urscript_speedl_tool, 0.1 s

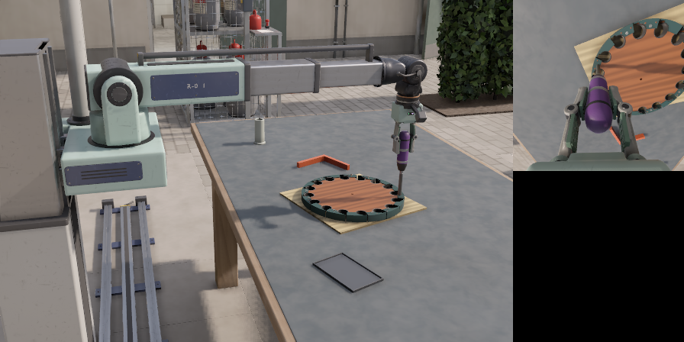R 426 544 1567, 1 100 1, -98 1 -22, 32. Base. Camera 728, 0 37 93, 100 1 0

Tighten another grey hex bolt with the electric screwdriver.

speedl(in_tool([0.000, 0.000, 0.000, 0.00, 0.00, 0.00]), a=5)
rq_move(197)
set_base([0.000, 0.000, 0.00])
